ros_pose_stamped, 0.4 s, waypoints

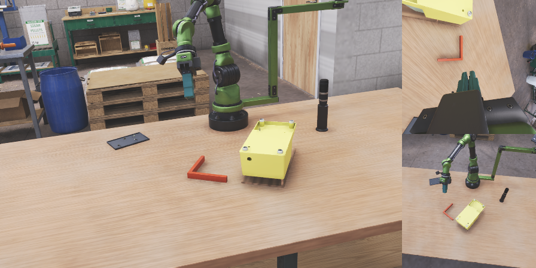R 328 -214 255, 51 -8 -85, 81 -29 51, 6. Camera 1510 -410 604, -91 17 -38, 21 97 -7
pose: {position: {x: 0.3277, y: -0.2144, z: 0.2554}, orientation: {x: 0.779, y: 0.566, z: 0.190, w: 0.192}}
gripper: {position: 0.0060}

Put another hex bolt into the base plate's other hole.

pose: {position: {x: 0.3779, y: -0.1136, z: 0.2472}, orientation: {x: 0.652, y: 0.719, z: 0.093, w: 0.223}}
gripper: {position: 0.0001}
